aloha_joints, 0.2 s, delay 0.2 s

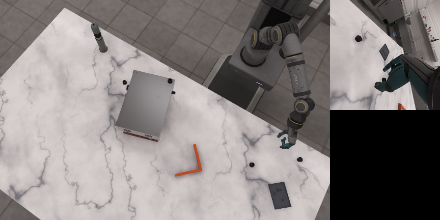R joints -28 20 16 91 -41 37 24, 494 309 858, 22 -25 -94, 79 61 2, 23, tips 12 15 104, 13 64 105, 6 36 62. Torso joints 358. Base. Camera 994 -10 2072, -27 -17 -95, -54 84 0
[-0.493, 0.354, 0.285, 1.582, -0.710, 0.653, 0.410, 0.28, 0.012, 0.015, 0.104, 0.013, 0.064, 0.105, 0.006, 0.036, 0.062, 0.358, 0.000, 0.000, 0.000]

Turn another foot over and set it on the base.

[-0.708, 0.628, 0.278, 1.249, -0.843, 0.796, 0.468, 0.28, 0.013, 0.015, 0.104, 0.013, 0.064, 0.105, 0.006, 0.036, 0.062, 0.358, 0.000, 0.000, 0.000]
